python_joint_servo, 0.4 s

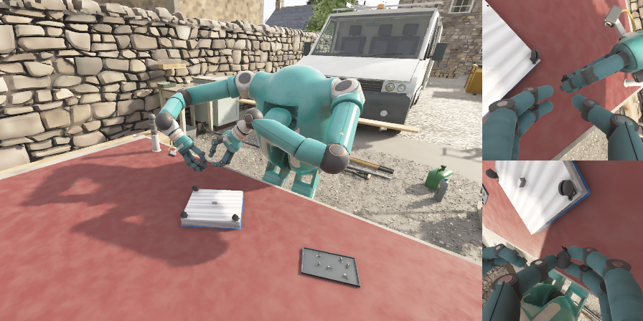R joints 62 68 -50 97 118 -74 118, 430 -182 860, -25 61 -75, -2 -78 -62, 11, tips 0 -16 145, 12 14 146, -12 10 145. L joints 74 30 -57 115 -128 69 -9, 416 -128 904, 24 -61 -75, -27 -79 55, 24, tips 0 21 145, 12 -20 146, -12 -20 147. Torso joints 446. Base. Camera 1048 486 1312, -72 -55 -43, -61 79 2
right.servo_j([1.077, 1.194, -0.875, 1.691, 2.053, -1.299, 2.064])
right.gripper.move(0.011)
right.move_thumb(0.000, -0.016, 0.145)
right.move_index(0.012, 0.014, 0.146)
right.move_middle(-0.012, 0.010, 0.145)
left.servo_j([1.299, 0.522, -0.993, 2.014, -2.240, 1.205, -0.159])
left.gripper.move(0.024)
left.move_thumb(0.000, 0.021, 0.145)
left.move_index(0.012, -0.020, 0.146)
left.move_middle(-0.012, -0.020, 0.147)
torso.move(0.446)
base.move(0.000, 0.000, 0.000)

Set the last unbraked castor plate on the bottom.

right.servo_j([1.089, 1.183, -0.890, 1.668, 2.082, -1.289, 2.218])
right.gripper.move(0.000)
right.move_thumb(0.000, -0.008, 0.142)
right.move_index(0.012, 0.004, 0.142)
right.move_middle(-0.012, 0.009, 0.145)
left.servo_j([1.292, 0.468, -1.026, 1.947, -2.295, 1.159, -0.180])
left.gripper.move(0.025)
left.move_thumb(0.000, 0.022, 0.145)
left.move_index(0.012, -0.021, 0.147)
left.move_middle(-0.012, -0.021, 0.147)
